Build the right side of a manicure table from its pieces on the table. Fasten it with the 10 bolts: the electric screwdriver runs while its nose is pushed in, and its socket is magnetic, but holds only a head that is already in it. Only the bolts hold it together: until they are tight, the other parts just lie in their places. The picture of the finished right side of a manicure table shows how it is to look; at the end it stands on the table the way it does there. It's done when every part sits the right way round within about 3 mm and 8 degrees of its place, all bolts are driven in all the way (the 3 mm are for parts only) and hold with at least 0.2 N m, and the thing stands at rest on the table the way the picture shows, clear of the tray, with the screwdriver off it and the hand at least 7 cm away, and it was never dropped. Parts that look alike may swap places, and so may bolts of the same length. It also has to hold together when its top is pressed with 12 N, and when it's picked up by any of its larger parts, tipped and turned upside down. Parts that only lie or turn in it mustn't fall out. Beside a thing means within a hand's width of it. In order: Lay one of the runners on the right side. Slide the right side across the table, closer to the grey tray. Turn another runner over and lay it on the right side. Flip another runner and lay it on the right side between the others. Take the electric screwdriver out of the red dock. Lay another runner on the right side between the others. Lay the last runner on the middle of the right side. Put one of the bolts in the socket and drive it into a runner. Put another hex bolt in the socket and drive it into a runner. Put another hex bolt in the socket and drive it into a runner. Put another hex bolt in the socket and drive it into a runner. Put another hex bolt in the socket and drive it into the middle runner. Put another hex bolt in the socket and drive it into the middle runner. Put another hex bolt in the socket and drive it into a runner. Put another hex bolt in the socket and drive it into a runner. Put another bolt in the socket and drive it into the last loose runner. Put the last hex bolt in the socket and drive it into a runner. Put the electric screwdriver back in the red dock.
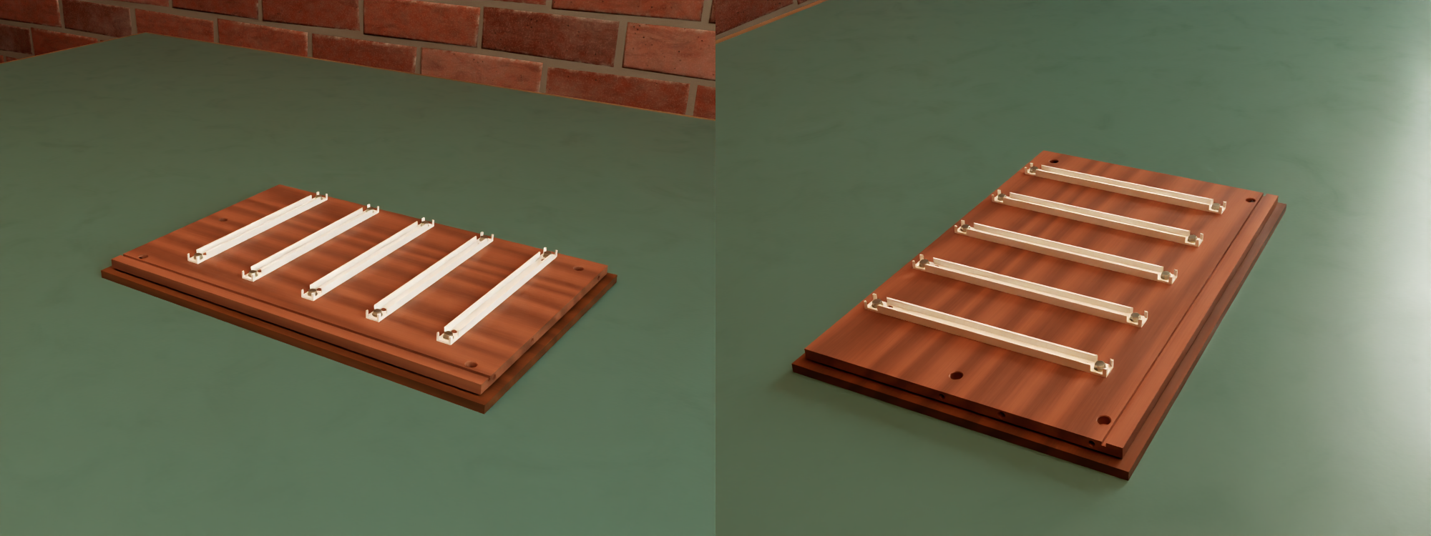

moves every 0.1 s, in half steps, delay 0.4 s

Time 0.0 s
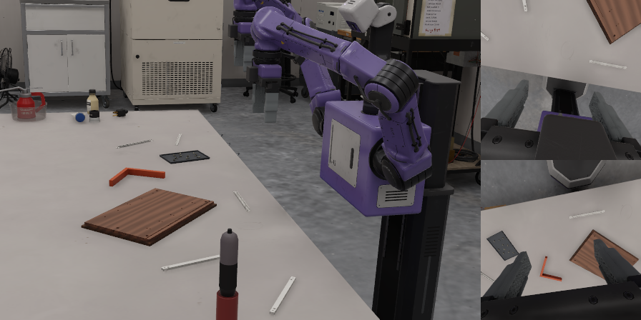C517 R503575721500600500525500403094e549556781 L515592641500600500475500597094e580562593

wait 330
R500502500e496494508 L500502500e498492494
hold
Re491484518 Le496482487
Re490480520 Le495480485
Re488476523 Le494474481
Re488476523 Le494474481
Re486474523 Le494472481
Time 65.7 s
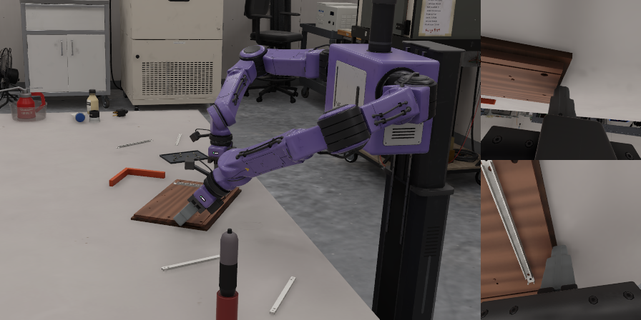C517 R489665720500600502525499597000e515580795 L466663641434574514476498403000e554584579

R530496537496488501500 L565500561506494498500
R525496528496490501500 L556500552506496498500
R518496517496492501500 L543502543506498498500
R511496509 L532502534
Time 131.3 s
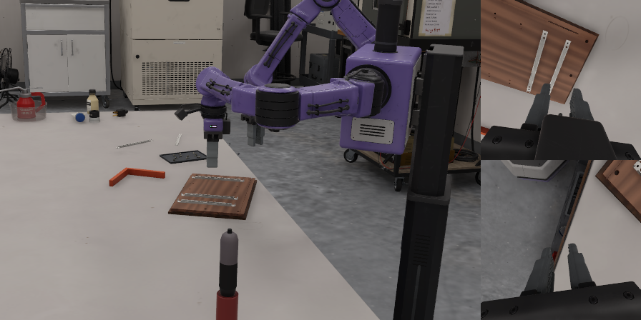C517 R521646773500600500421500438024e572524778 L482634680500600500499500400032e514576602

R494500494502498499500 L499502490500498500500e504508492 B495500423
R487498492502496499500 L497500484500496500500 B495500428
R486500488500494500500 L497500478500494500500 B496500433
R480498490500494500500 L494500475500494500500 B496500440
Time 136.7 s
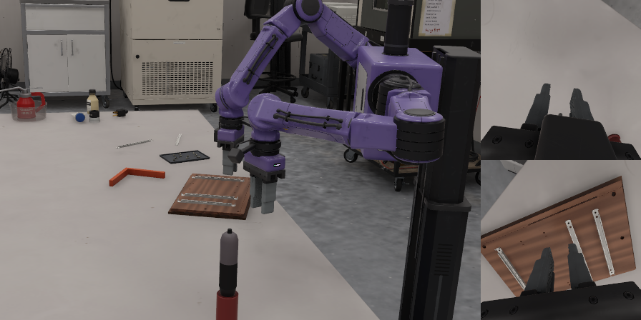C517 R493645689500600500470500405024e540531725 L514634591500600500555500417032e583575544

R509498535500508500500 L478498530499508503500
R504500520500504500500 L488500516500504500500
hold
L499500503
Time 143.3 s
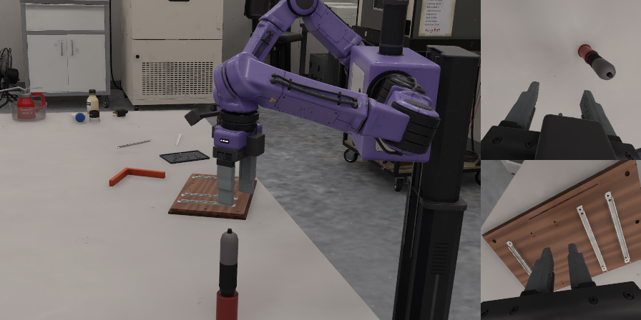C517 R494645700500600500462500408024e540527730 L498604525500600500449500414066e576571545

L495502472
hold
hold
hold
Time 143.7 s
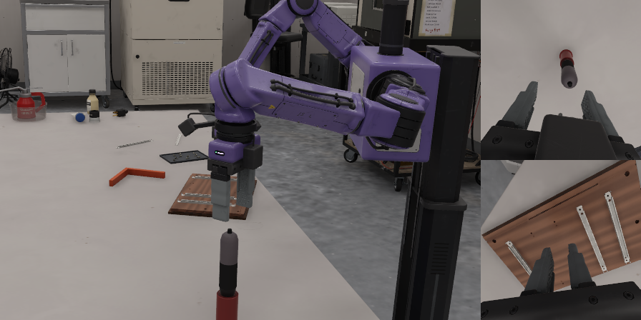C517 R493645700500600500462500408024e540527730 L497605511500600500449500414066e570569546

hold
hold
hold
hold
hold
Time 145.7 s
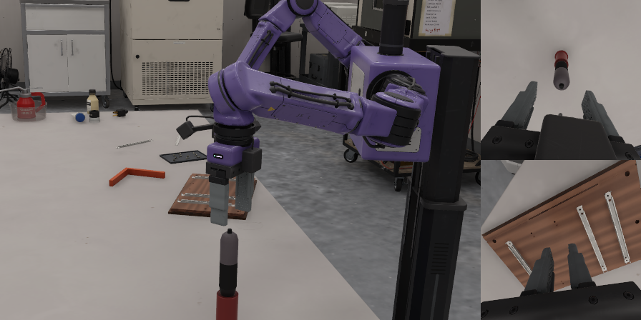C517 R494645700500600500462500408024e540527730 L497606509500600499449499414063e570569546

L496582501
L498578501
L500564500
L500550500
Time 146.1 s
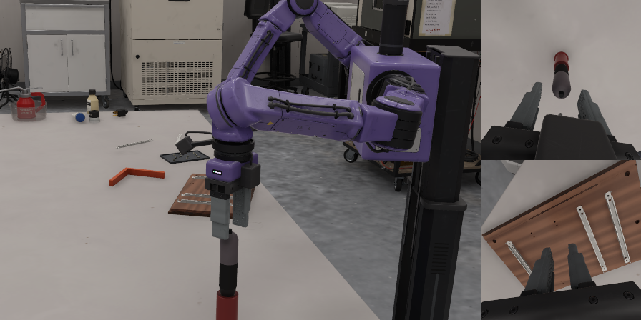C517 R494645700500600500462500408024e540527730 L496616509500600499449499414053e571571546

L502534499
L503520501
L501510502
hold
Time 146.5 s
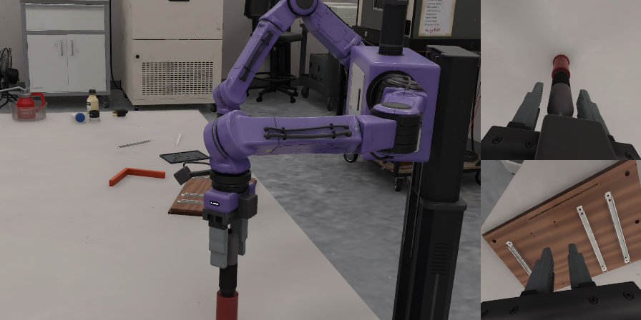C517 R494645700500600500462500408024e540527730 L496628509500600499449500414053e571574546

L500500500
L500498500500500500495
hold
hold
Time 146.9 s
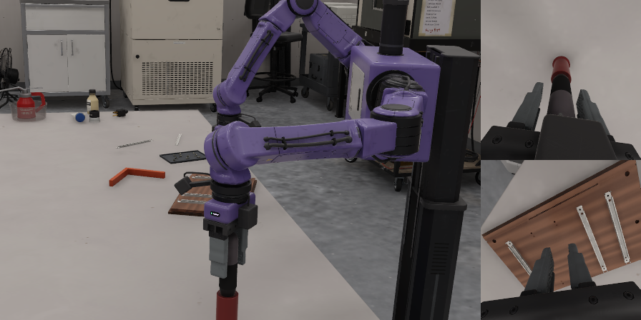C517 R494645700500600500462500408024e540527730 L496630509500600499449499414053e571574546

L500500500500500500505
hold
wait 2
L500500500500500500460
L500500500500500500460
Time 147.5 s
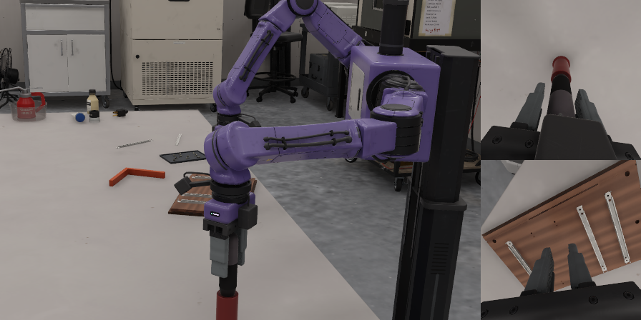C517 R494645700500600500462500408024e540527730 L496630509500600499449500414048e571574546

L501500502500500500490
L501500502500500500490
L501500502500500500490
hold
hold
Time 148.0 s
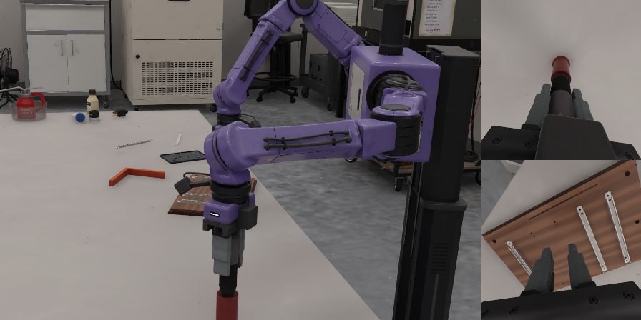C517 R494645700500600500462500408024e540527730 L496630509500600499449499414032e571574546

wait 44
L500494500
L500486500
L500470500
L498448501
L499426503
L499412503
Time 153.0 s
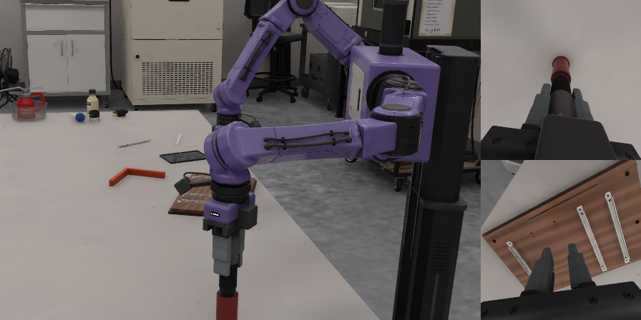C517 R493645699500600500462500408024e540527730 L496630509500600500449500414032e571574546

L501404502
L501402504
L502406512
L502416527
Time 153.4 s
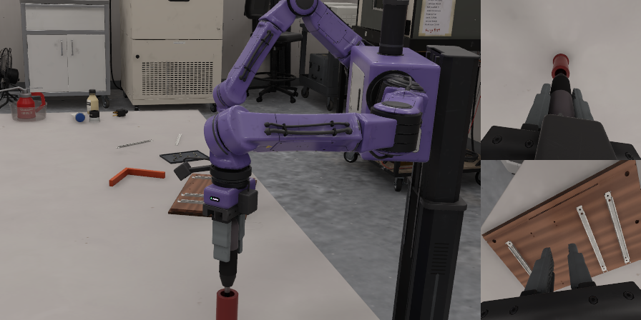C517 R493645700500600500462500408024e540527730 L496620509500600500449500414032e571572546

L501432550
L504452580
L506470605
L508486625
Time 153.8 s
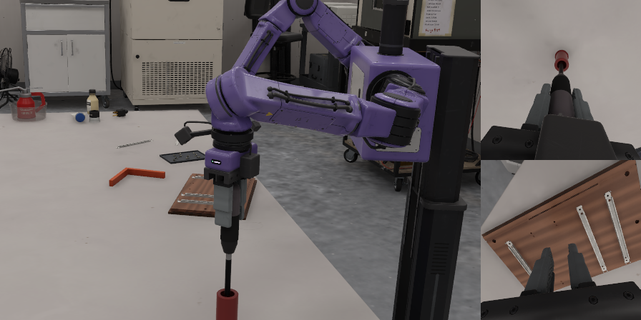C517 R493645699500600500462500408024e540527730 L496605510500600500449500414032e569568547

L509494636
L509498637
L509500637
L509500636
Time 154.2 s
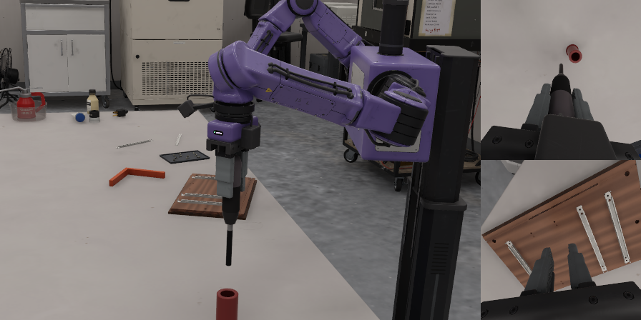C517 R493645699500600500462500408024e540527730 L496598526500600499449499414032e574569545

L508498638
L508496640
L509496637
L510498633
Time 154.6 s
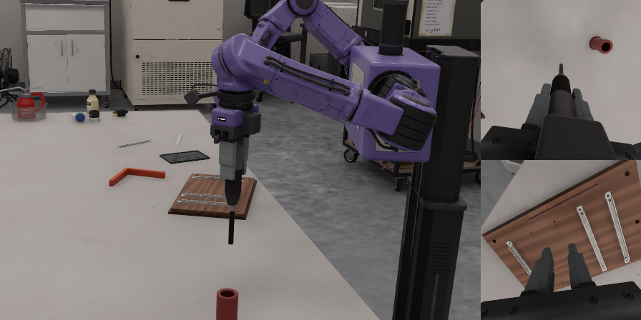C517 R493645700500600500462500408024e540527730 L497598548500600499449499414032e577570545

L511498616
L510498593e473498508
L507498563
L504500534
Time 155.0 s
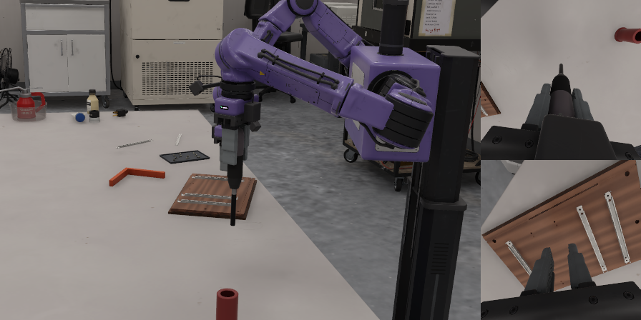C517 R493645700500600500462500408024e540527730 L498598571500600499449499414032e574568545

hold
L501498504
hold
hold
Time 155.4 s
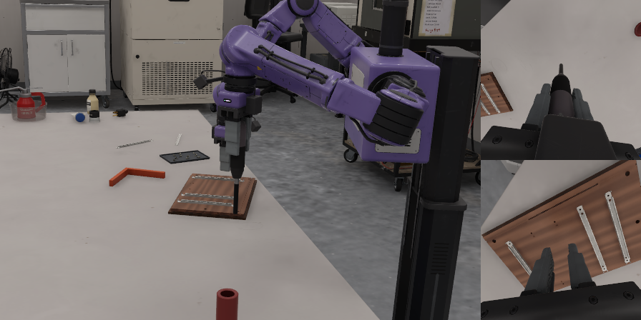C517 R493645700500600500462500408024e540528730 L499598584500600499449499414032e570568547

hold
B500500501
R499500498 L503498497 B499500505
R500500492500498500500 L508498491500498500500 B499500511
R498498482500496500500 L516498483500496500500 B498500518
R498498473500494500500 L522498476500494500500 B497500524
R497500470500492500500 L525498473500492500500 B496500530
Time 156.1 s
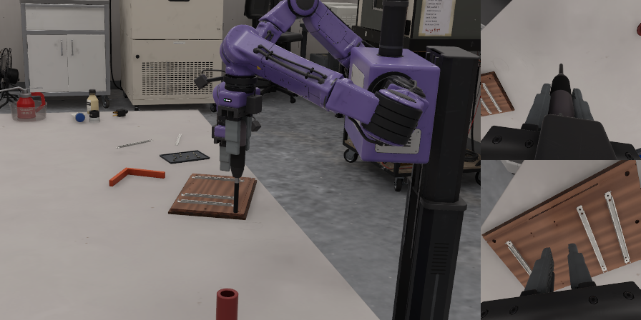C517 R493645699500600500462500408024e540528730 L499598584500600500449500414032e571568546

R497500471500492500500 L528496475 B495500535
R500500473500494500500 L526496477500494500500 B495500541
R500498475500494500500 L525498480500494500500 B494500546
R500498473500494500500 L526498482500492500500 B494500551
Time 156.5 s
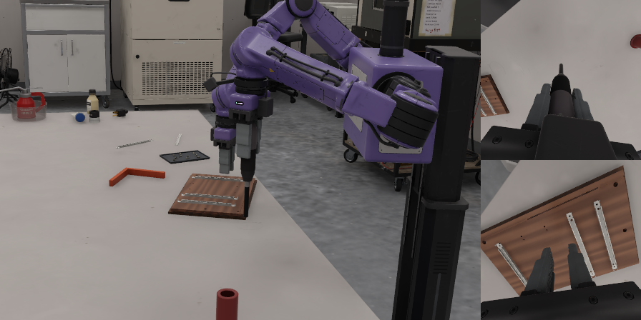C517 R493645690500600500470500405024e538529723 L508598575500600500457500410032e584569543

R502498474500494500500 L526498482 B493500556
R502500474500494500500 L526496483500494500500 B493500561
R505500475498494501500 L527498485500494500500 B492499566
R505500477498494501500 L527498487500494500500 B491499570
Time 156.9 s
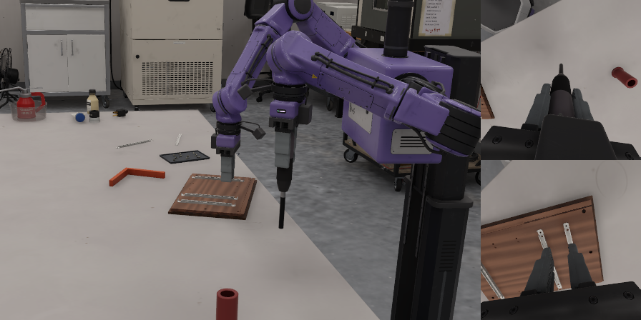C517 R495645671500600500486500401024e535530711 L529598560500600500472500404032e609571541

R506498479499494503500 L526498490500494500500 B491499573
R507498483 L523496493e520500504 B491499575
R506500486500496500500 L520496496499496498500 B490499579
R507500487500496500500 L518498497499496498500 B489499582
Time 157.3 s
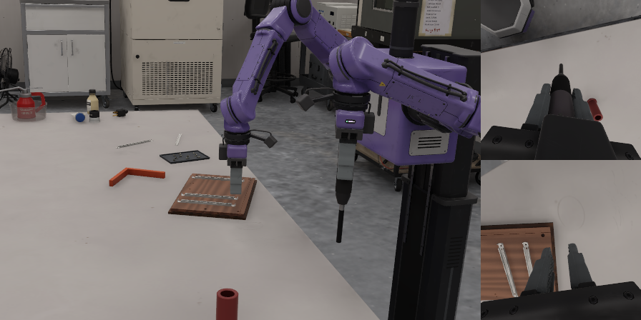C517 R502645645501600500508500400024e533531694 L559598545500600500493500400032e643573544

R507500489500496500500 L518498498 B489499584
R508498491 L517498501500496500500 B490499585
R506498494500498500500 L513496502 B490499587
R505500494500498500500 L509498501 B489499588
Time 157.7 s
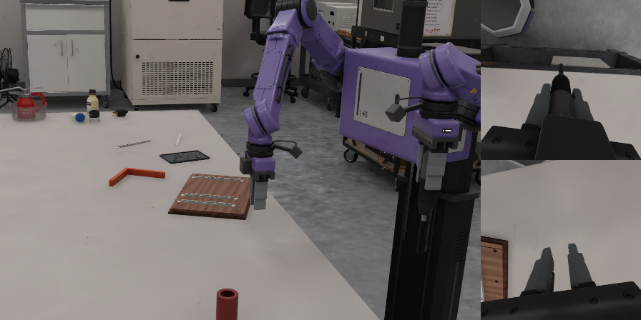C517 R518645620500600500532500405024e536531674 L599598536500600500519500402032e679573557

R505500496 L507496502500498500500 B489499589
L508496504 B489499588
R502498499 B489499588
B489499587
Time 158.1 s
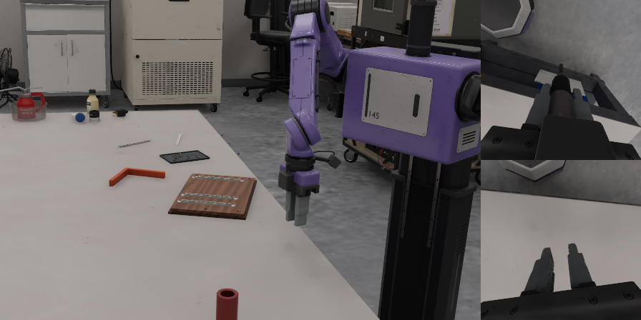C517 R541645597500600500556500417024e545532656 L641598539501600500544500410032e713574580

B489499587
R497500503 L494498500 B490499585
R495500504 L493498498 B490499583
R491500505 L489498497499502498500 B490499580
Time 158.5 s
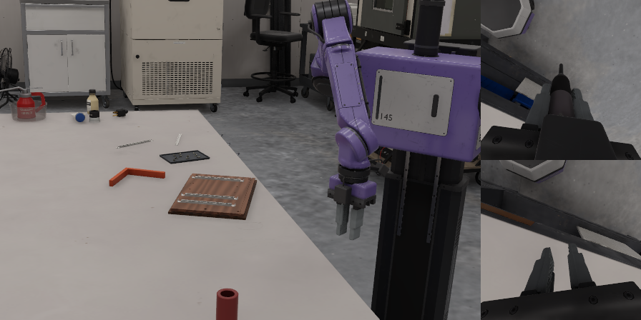C517 R569645582500600500576500435024e558532640 L682598553500600500566500425032e739575611

R489500504500502500500 L488496495 B490499578
R487498504 L486496494500504500500 B491499574
R484498503500504500500 L484496490 B492499571
R482500503500504500500 L484498488498504501500 B492499567
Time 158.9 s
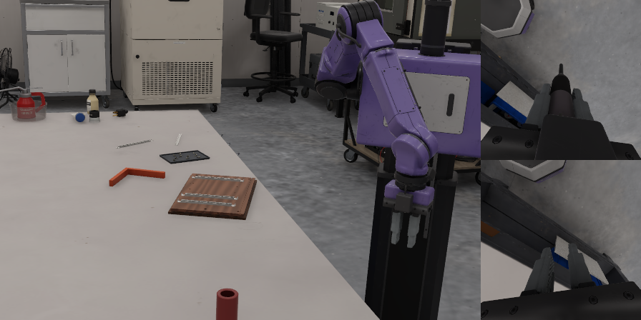C517 R598645576500600500590500456024e572532629 L714598574500600500583500444032e756574644

R482500502499504498500 L483498484498504501500 B492499563
R480500502499504498500 L483498484500504500500 B493499558
R477498501500506500500 L482496483500506500500 B494499553
R475500500500506500500 L481496479500506500500 B494499548
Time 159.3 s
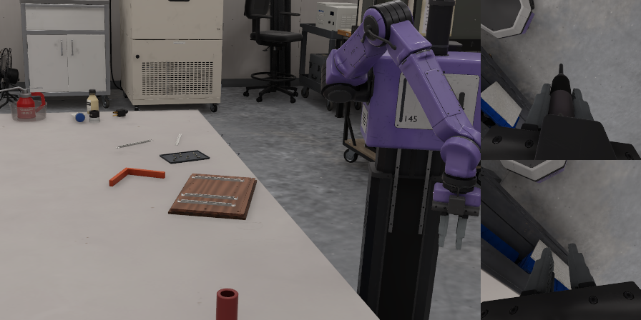C517 R622645576500600500597500474024e586531622 L736598597500600500592500461032e763573673

R474500498500506500500 L480498477500506500500 B494499543
R474500498500506500500 L482498476499506498500 B495499538
R474500498500506500500 L480498475499506498500 B497499532
R472500498500506500500 L481498472500506500500 B497499526
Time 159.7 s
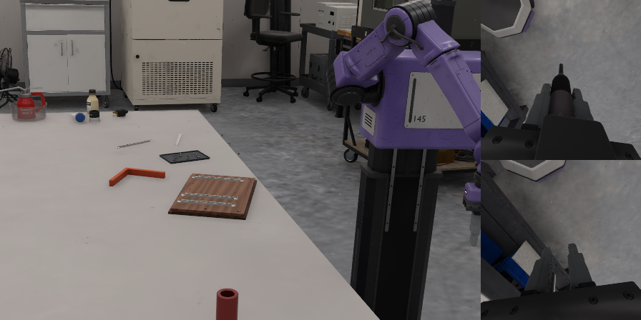C517 R638645579500600500599500488024e596530619 L748598616500600500597500474032e765572695

R472500496500506500500 L480498469500506500500e501496468 B498499520
R470500497500506500500 L480498471500506500500 B498499514
R470500497500508500500 L480496471500508500500 B499499508
R469498495500508500500e481490493 L480496471500508500500 B498499502
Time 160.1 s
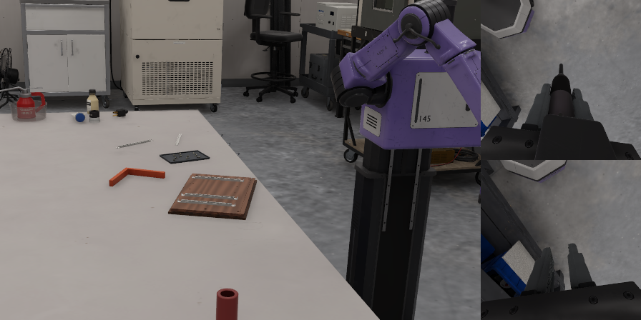C517 R646645582500600500600500495024e601529618 L753598627501600500598499481032e764570705

R470500497500508500500 L478496469500508500500e501490468 B493499495
R468500497500508500500 L478498469500506500500 B484499488
R465500501500508500500 L474496470497508499500 B474500478
R457496503500508500500 L470494470497510499500 B465500468
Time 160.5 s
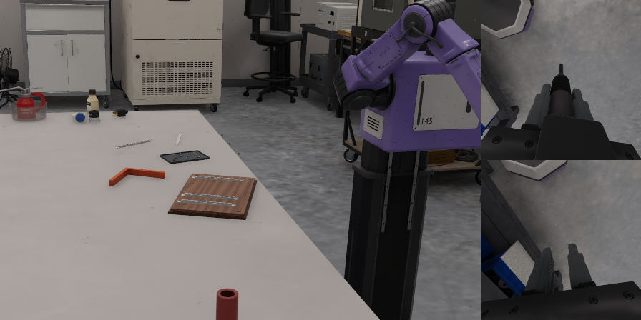C517 R645645583500600500600500495024e600528619 L752598627500600500598500481032e764569705

R453496502500510500500 L463494463497510499500 B457501460
R454498502500510500500 L463496463500510500500 B449502454
R458498500500510500500 L468496464500510500500 B442503449
R468498504 L473496475 B437504447
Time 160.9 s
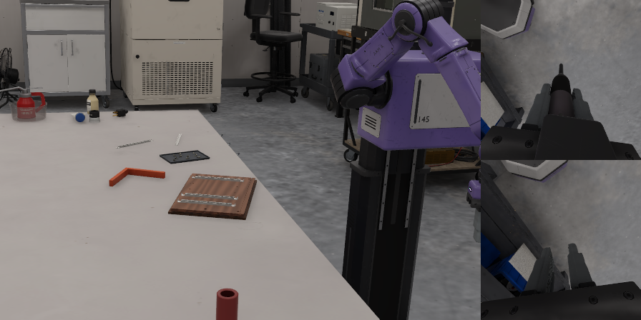C517 R635646589500600500599500487024e592527629 L745599625500600500597500474032e762567704

R477496507498506501500 L481496485498506501500 B433504445
R485498507 L487496492 B430505445
R491500505 L492496496 B428505445
L496498499 B427505445
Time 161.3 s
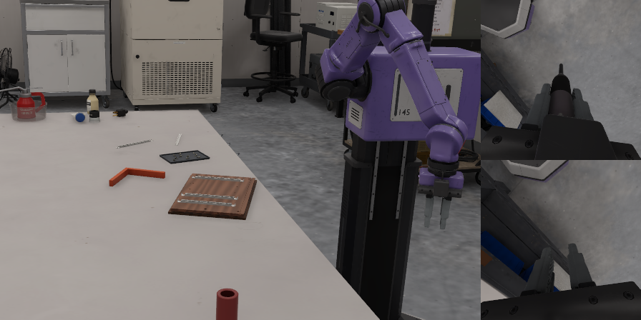C517 R610646611500600500596500471024e574525657 L724598628501600500591500458032e753565703

R500500500 L501498502 B428505448
R504498501 L506498505 B430505450
R510500497500498500500 L512498505500498500500 B434505454
R515500495 L516498505 B438504459
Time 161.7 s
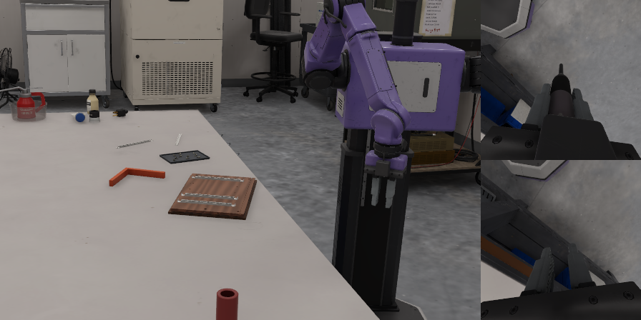C517 R587645645500600500589500455024e561524696 L703598641500600500582499443032e745565711

R520500492500496500500 L521500508500496500500 B444504464
R524500488500494500500 L526500509500496500500 B451503469
R521500487 L528500510502494499500 B459503474
R522502485502494499500 L530500509502494499500 B468502481
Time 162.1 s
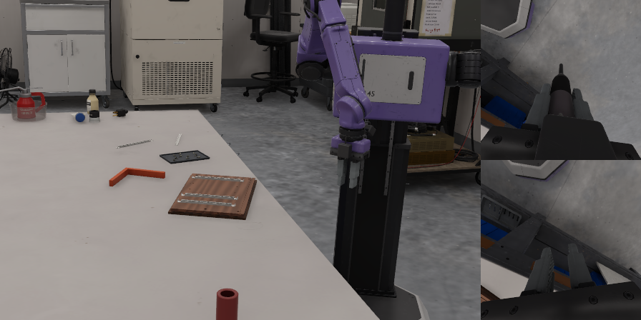C517 R573645679500600500582500442024e555525732 L687598659500600499573499431032e740565722

R524502484502494499500 L532500509502494499500 B477502486
R528502483500492500500 L534500508500492500500 B486502493
R528502483500492500500 L534500508500492500500
R525500486500494500500 L530500509500494500500
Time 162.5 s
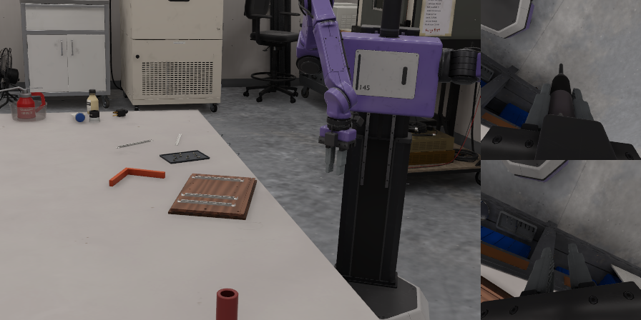C517 R571645702500600500577500437024e556526755 L683598674500600499568499426032e739566733

R520502490 L521500508500496500500
R509500495500498500500
hold
hold
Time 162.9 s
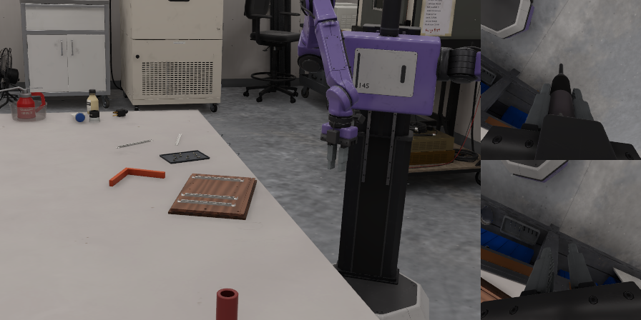C517 R575645705500600500579500439024e559527757 L688598680500600499570499428032e743567740

hold
L500498500
R502500499 L503498501
R502500499
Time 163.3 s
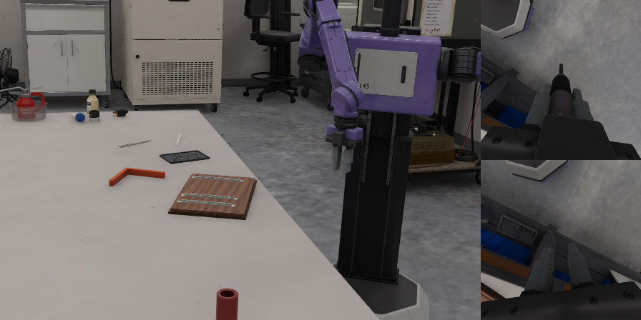C517 R577645704500600500580500440024e560527757 L690598681500600499571499429032e744568740

L503496503500498500500
hold
R500500500 L500498500
B500500500
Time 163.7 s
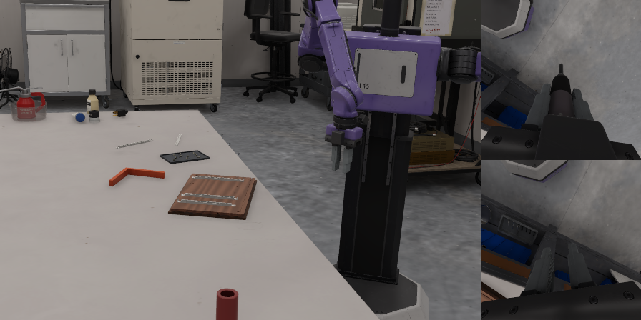C517 R577645704500600500580500440024e560527757 L690598681500600499570499429032e744568740

R498500501 L496498499500502500500 B501500497
R491500505500502500500 L489498497500504500500 B505500488
R480500510500506500500 L476498491500506500500 B510500476
R465500515500510500500 L456498480500508500500 B516499463
